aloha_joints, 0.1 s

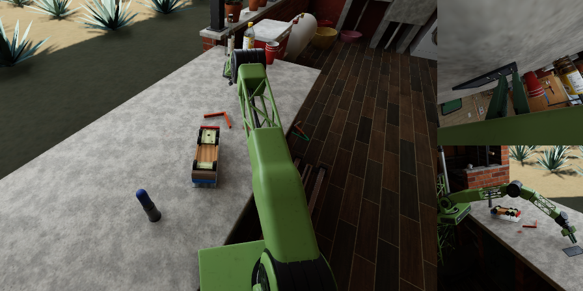R joints 2 71 54 104 -38 115, 1262 -195 27, 54 -62 -57, 82 56 16, 11. Torso joints 580. Base. Head -8 48. Camera 18 184 740, 66 -9 -74, -14 -99 0
[0.042, 1.232, 0.938, 1.819, -0.671, 1.999, 0.11, 0.580, 0.000, 0.000, 0.000, -0.138, 0.838]

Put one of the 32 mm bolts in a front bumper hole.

[0.048, 1.244, 0.911, 1.836, -0.670, 1.974, 0.11, 0.580, 0.000, 0.000, 0.000, -0.136, 0.838]
